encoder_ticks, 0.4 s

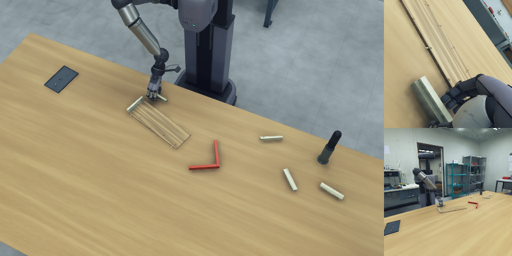R joints 121 16 36 123 47 51 -54, 449 -23 16, 0 0 -100, 100 0 0, 31, tips 13 18 105, 17 61 105, 4 61 105, -10 62 102. Torso joints 684. Base. Camera 1409 631 1552, -48 -23 -85, -43 90 -1
3421,2234,2462,3445,2579,2626,1429,31,13,18,105,17,61,105,4,61,105,-10,62,102,684,0,0,2048

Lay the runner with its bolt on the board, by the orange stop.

3420,2234,2462,3445,2579,2626,1429,18,13,24,105,17,54,106,4,56,105,-10,56,102,684,0,0,2048
